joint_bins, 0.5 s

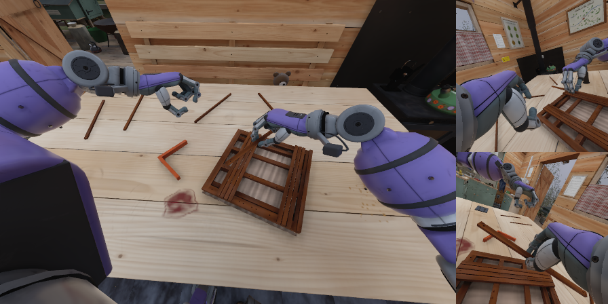R joints 81 29 -52 103 85 -55 -15, 487 68 164, -7 42 -90, 33 86 38, 7, tips 16 38 124, 23 61 125, 6 60 125, -10 43 56. L joints 4 78 28 117 118 -37 -18, 470 271 231, 20 -52 -83, -82 38 -43, 12, tips 17 -28 106, 17 -67 108, 6 -43 74, -10 -41 66. Torso joints 375. Base. Head 24 51. Camera 172 30 488, 58 25 -78, 40 -92 0

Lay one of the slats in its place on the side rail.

136 121 102 116 125 109 73 0 128 128 128 128 128 128 128 128 128 128 128 128 128 128 128 128 128 128 128 33 128 128 128 128 128 128 128 128 128 128 128 128 128 128 128 128 128 128
